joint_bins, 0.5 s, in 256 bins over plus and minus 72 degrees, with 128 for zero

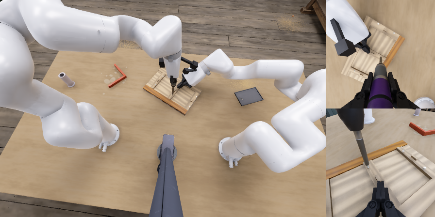R joints 126 -76 -109 129 -28 42 -87, 399 -41 50, -41 71 -57, 86 50 0, 0. L joints 60 -11 -12 133 2 53 -43, 336 8 209, 0 -11 -99, -100 0 0, 29. Camera -100 7 785, 41 5 -91, 12 -99 0

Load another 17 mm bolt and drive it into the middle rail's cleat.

128 128 128 128 128 128 128 0 128 128 128 128 128 127 128 0
